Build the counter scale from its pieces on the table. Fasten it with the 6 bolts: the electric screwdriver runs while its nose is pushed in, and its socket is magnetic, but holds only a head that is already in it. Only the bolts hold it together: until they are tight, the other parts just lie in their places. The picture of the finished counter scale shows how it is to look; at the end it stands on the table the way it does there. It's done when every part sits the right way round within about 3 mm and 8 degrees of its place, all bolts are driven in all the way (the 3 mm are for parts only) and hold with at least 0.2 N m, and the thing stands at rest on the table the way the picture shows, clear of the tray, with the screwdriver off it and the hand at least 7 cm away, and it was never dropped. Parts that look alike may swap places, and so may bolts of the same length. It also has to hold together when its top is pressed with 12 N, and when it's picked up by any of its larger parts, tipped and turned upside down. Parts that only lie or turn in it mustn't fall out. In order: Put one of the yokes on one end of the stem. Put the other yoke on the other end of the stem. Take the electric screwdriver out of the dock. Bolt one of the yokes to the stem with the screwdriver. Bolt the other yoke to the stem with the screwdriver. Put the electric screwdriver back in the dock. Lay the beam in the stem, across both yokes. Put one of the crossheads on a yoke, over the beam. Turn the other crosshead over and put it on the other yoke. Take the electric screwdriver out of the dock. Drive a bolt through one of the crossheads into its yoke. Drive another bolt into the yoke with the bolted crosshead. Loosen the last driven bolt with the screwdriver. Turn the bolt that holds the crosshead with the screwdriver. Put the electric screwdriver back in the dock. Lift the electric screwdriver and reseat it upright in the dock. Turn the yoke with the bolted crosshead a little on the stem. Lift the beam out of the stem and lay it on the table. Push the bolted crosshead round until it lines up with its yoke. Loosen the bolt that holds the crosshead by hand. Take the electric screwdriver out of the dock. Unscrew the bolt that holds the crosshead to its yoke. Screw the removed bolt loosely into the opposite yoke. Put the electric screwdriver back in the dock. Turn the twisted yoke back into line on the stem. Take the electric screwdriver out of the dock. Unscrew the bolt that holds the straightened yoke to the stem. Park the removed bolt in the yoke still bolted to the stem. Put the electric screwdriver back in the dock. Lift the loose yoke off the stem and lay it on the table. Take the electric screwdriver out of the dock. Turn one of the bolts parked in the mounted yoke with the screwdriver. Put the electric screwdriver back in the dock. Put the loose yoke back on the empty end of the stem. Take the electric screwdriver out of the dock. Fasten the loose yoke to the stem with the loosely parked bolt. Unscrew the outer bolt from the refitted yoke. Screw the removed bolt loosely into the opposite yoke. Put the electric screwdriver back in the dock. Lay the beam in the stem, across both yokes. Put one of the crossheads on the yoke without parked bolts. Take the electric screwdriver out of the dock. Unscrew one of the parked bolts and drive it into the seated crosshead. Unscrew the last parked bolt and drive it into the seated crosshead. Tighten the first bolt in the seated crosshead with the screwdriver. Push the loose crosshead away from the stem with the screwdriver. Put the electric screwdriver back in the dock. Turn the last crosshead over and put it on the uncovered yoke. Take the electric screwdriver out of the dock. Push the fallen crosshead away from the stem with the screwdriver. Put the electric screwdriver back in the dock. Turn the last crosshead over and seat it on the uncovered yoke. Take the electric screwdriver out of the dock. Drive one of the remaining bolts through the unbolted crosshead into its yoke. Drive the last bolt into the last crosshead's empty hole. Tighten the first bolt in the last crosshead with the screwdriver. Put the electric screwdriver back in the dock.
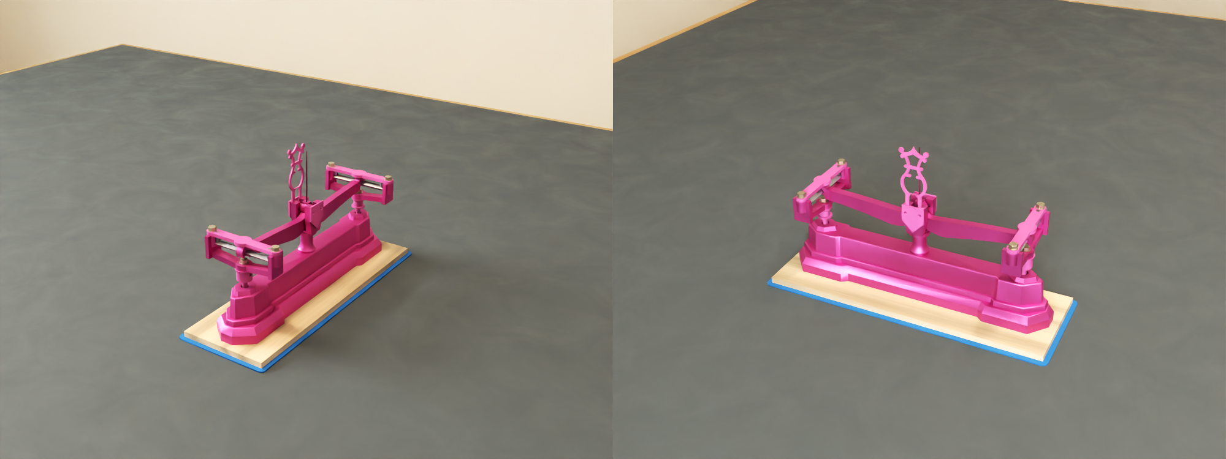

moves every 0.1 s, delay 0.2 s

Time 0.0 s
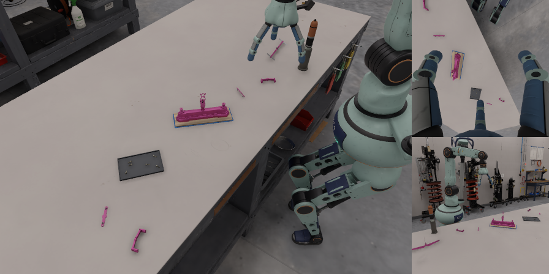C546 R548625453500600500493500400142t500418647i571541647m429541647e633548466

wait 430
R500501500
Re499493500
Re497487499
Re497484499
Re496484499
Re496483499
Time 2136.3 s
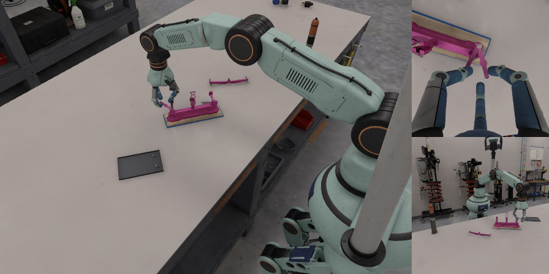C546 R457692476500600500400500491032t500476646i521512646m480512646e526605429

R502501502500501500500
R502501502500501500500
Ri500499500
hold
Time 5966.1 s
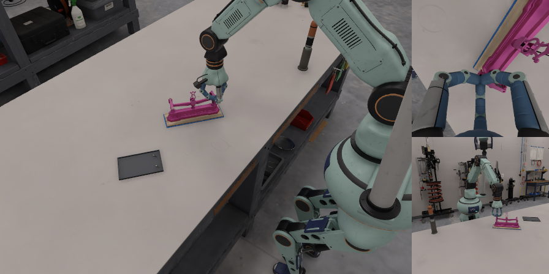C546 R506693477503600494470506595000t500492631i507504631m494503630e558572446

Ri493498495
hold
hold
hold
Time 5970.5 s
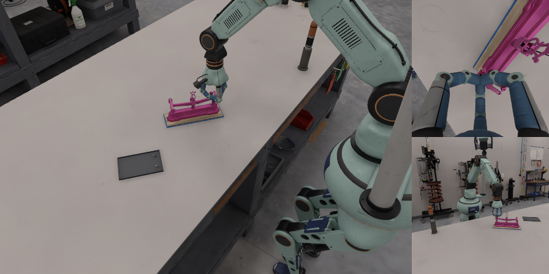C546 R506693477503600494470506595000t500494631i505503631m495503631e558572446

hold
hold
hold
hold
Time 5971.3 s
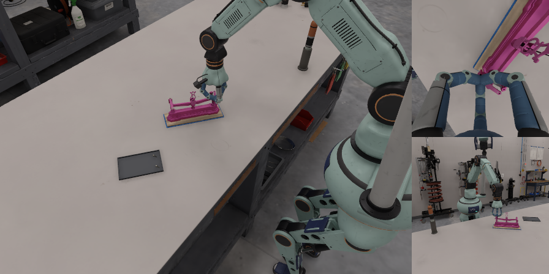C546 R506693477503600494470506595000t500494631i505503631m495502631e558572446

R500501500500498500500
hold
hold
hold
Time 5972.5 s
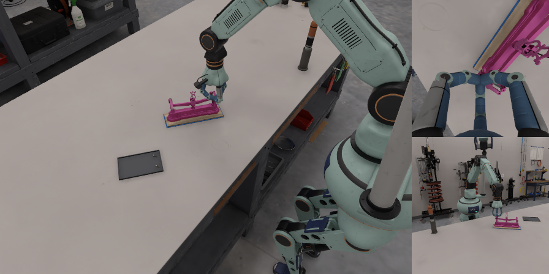C546 R506693477503600495467506594000t500494631i505503631m495502631e558571446

hold
hold
hold
hold
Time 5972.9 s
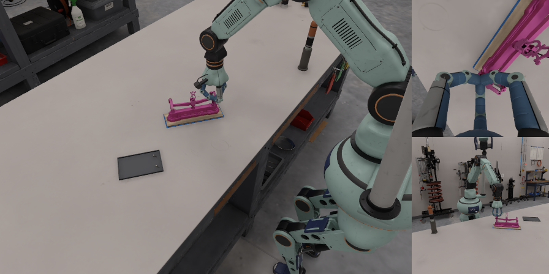C546 R506693477503600495467506594000t500494631i505503631m495502631e558571446

hold
hold
hold
hold
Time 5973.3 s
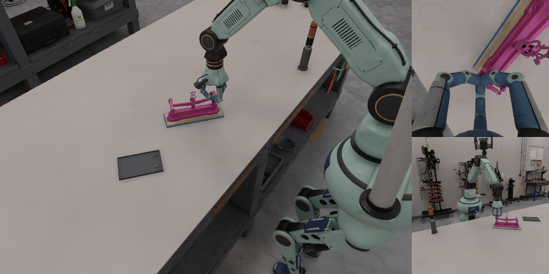C546 R506693477503600495467506594000t500494631i505503631m495502631e558571446

hold
hold
hold
hold
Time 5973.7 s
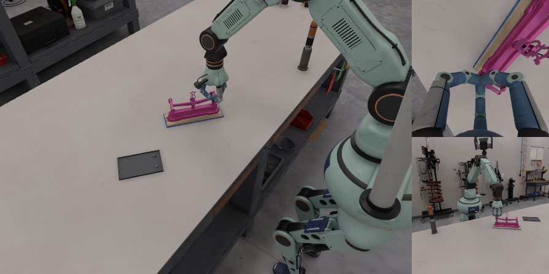C546 R506693477503600495467506594000t500494631i505503631m495502631e558571446

hold
hold
hold
hold
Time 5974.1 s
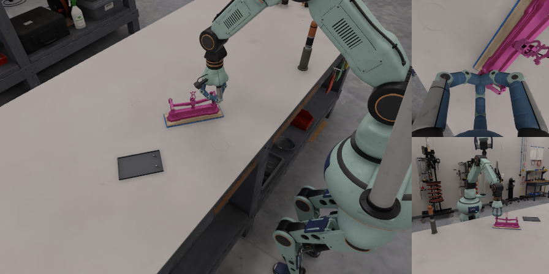C546 R506693477503600495467506594000t500494631i505503631m495502631e558571446

hold
hold
hold
hold
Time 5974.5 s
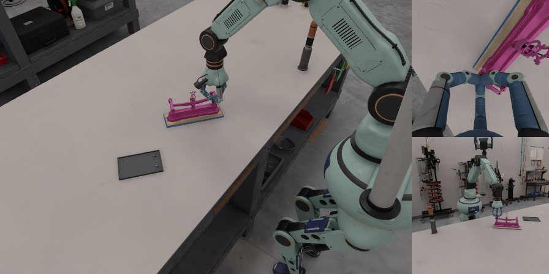C546 R506693477503600495467506594000t500494631i505503631m495502631e558571446

hold
hold
hold
hold
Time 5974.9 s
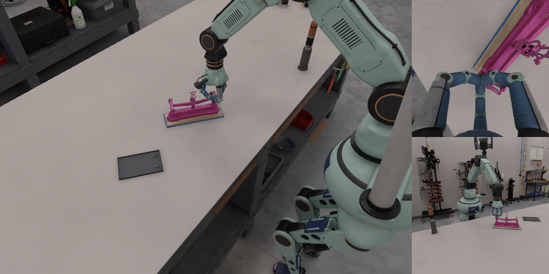C546 R506693477503600495467506594000t500494631i505503631m495502631e558571446

hold
hold
hold
hold
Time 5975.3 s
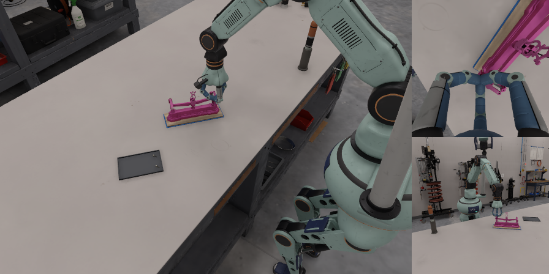C546 R506693477503600495467506594000t500494631i505503631m495502631e558571446

hold
hold
hold
hold
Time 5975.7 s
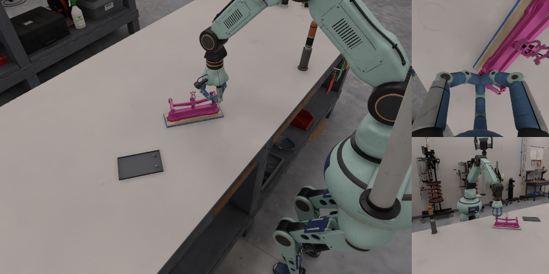C546 R506693477503600495467506594000t500494631i505503631m495502631e558571446

hold
hold
hold
hold
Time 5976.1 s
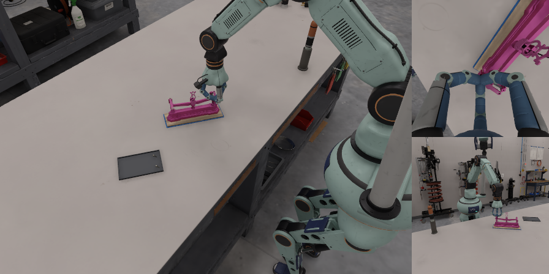C546 R506693477503600495467506594000t500494631i505503631m495502631e558571446

hold
hold
hold
hold
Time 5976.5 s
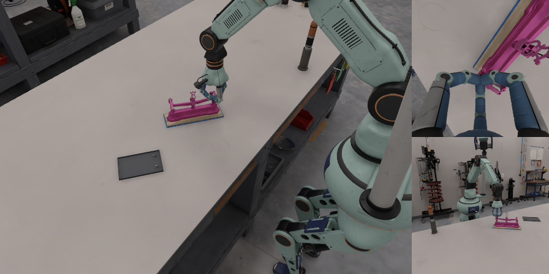C546 R506693477503600495467506594000t500494631i505503631m495502631e558571446

hold
hold
hold
hold
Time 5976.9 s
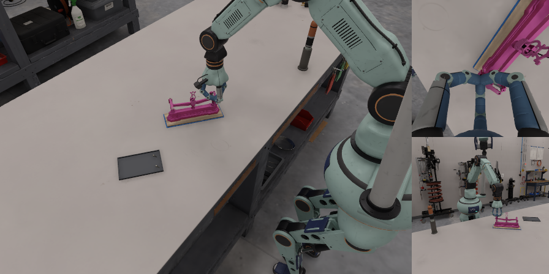C546 R506693477503600495467506594000t500494631i505503631m495502631e558571446

hold
hold
hold
hold
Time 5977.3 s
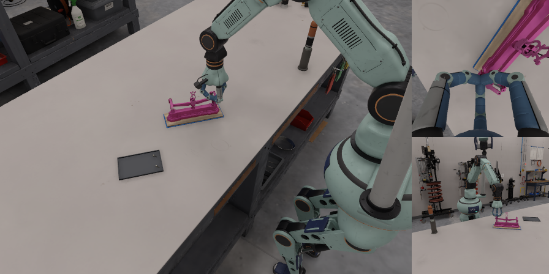C546 R506693477503600495467506594000t500494631i505503631m495502631e558571446

hold
hold
hold
hold
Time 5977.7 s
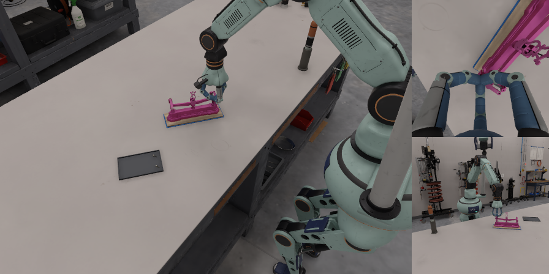C546 R506693477503600495467506594000t500494631i505503631m495502631e558571446

hold
hold
hold
hold
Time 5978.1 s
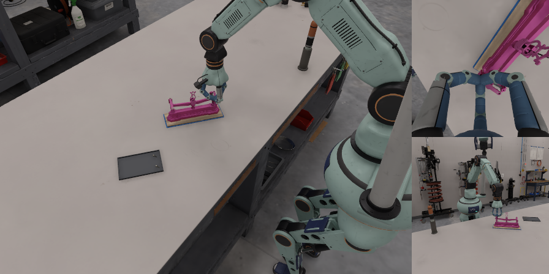C546 R506693477503600495467506594000t500494631i505503631m495502631e558571446

hold
hold
hold
hold
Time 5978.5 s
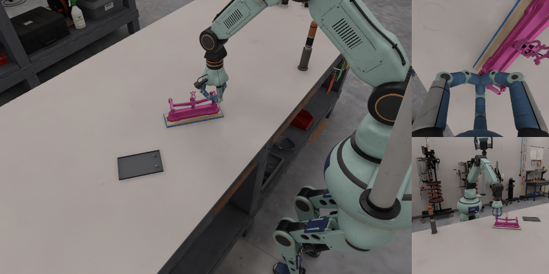C546 R506693477503600495467506594000t500494631i505503631m495502631e558571446

hold
hold
hold
hold
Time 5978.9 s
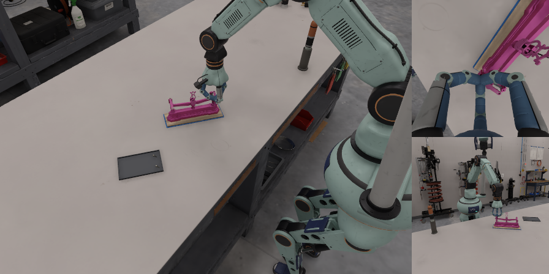C546 R506693477503600495467506594000t500494631i505503631m495502631e558571446

hold
hold
hold
hold
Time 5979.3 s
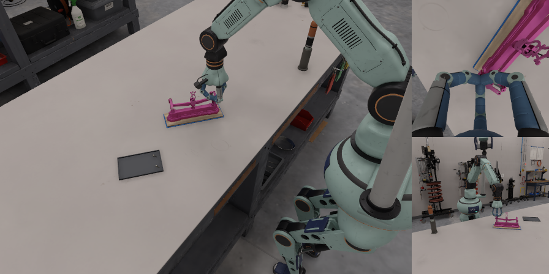C546 R506693477503600495467506594000t500494631i505503631m495502631e558571446

hold
hold
hold
hold
